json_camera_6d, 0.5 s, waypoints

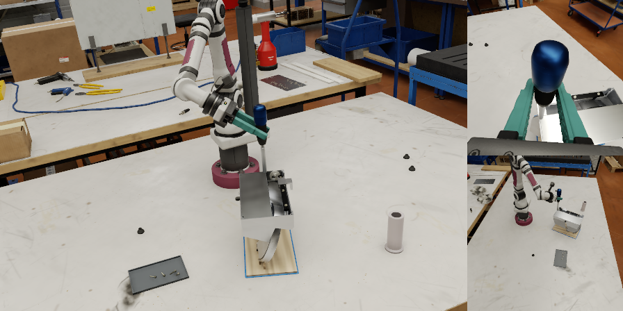R 81 -63 1258, 88 48 5, -21 46 -86, 29. Camera 818, -10 -89 -45
{"arm": {"position": [0.081, -0.063, 1.258], "rotation": [0.434, -0.746, -0.505, -0.206, 0.463, -0.862], "gripper": 0.029}}

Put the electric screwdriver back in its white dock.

{"arm": {"position": [0.085, -0.080, 1.233], "rotation": [0.449, -0.750, -0.485, -0.205, 0.443, -0.873], "gripper": 0.000}}
